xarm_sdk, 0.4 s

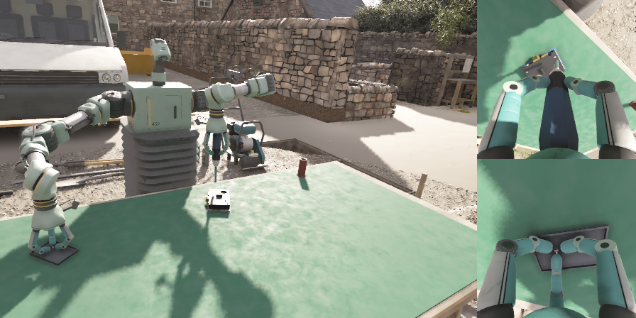R 543 -503 3, 0 0 -100, 100 0 0, 17, tips 0 -16 132, 14 8 133, -15 9 133. L 417 117 210, 0 3 -100, -91 42 1, 26, tips 0 22 144, 18 -10 144, -18 -11 144. Base. Camera 1522 -455 650, -80 49 -35, 50 86 7
right.set_servo_cartesian([543.1, -502.9, 3.3, -180.0, -0.1, 90.0])
right.set_gripper_position(100)
right.move_thumb(0.0, -15.7, 132.3)
right.move_index(13.7, 8.0, 132.7)
right.move_middle(-15.1, 8.9, 133.2)
left.set_servo_cartesian([416.8, 117.4, 209.6, 179.3, 1.8, -114.6])
left.set_gripper_position(156)
left.move_thumb(0.0, 22.1, 144.1)
left.move_index(17.8, -9.7, 143.7)
left.move_middle(-17.7, -10.6, 143.8)
base.move(0.0, 0.0, 0.0)

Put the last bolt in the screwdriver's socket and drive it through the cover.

right.set_servo_cartesian([547.6, -510.7, 6.4, -180.0, -0.1, 90.0])
right.set_gripper_position(95)
right.move_thumb(0.0, -15.6, 132.4)
right.move_index(13.4, 7.8, 132.9)
right.move_middle(-13.9, 7.8, 132.1)
left.set_servo_cartesian([416.6, 117.5, 210.8, 179.3, 1.9, -114.6])
left.set_gripper_position(67)
left.move_thumb(-1.0, -2.9, 130.1)
left.move_index(-14.5, 8.0, 118.1)
left.move_middle(14.4, 9.2, 116.8)
base.move(0.0, 0.1, 0.0)
